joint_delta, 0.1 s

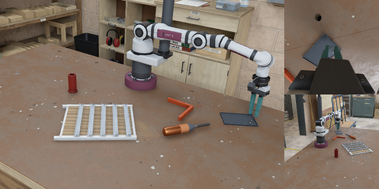R joints -89 81 20 -28 92 -99, 13 592 43, 1 4 -100, 33 94 4, 18. Camera 1260 739 690, -77 -44 -46, -52 85 6

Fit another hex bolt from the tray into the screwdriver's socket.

R502484542521459507500
